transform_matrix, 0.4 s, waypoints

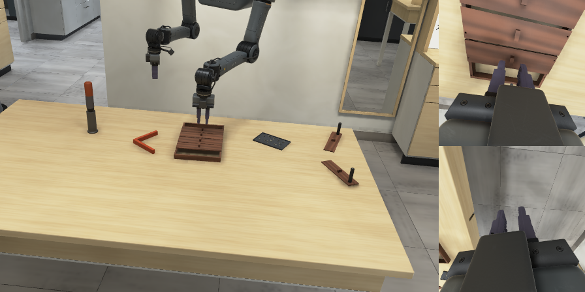R 330 -210 132, 0 0 -100, -71 -71 0, 25. L 512 246 76, 0 0 -100, 53 -85 0, 26. Base. Camera 1915 1254 893, -74 -48 -48, -57 82 6
right matrix: 0.709 -0.706 0.005 0.330 -0.706 -0.709 0.001 -0.210 0.003 -0.004 -1.000 0.132; gripper: 0.025
left matrix: 0.851 0.526 -0.004 0.512 0.526 -0.851 0.001 0.246 -0.003 -0.003 -1.000 0.076; gripper: 0.026
base: 0.000 0.000 0.000

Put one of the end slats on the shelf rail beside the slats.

right matrix: 0.708 -0.706 0.005 0.330 -0.706 -0.708 0.001 -0.210 0.003 -0.004 -1.000 0.132
left matrix: 0.850 0.526 -0.007 0.511 0.526 -0.850 0.001 0.246 -0.006 -0.004 -1.000 0.125
